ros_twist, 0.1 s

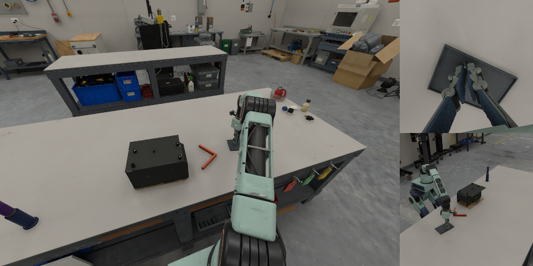R 597 -345 24, 0 0 -100, 43 -90 0, 6. Base. Camera 0 108 691, 72 -25 -65, -32 -95 0

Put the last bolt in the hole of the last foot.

twist: {linear: {x: -0.003, y: 0.022, z: 0.074}, angular: {x: 0.00, y: 0.00, z: 0.09}}
gripper: {position: 0.000}
cmd_vel: {linear: {x: 0.000, y: 0.000}, angular: {z: 0.00}}
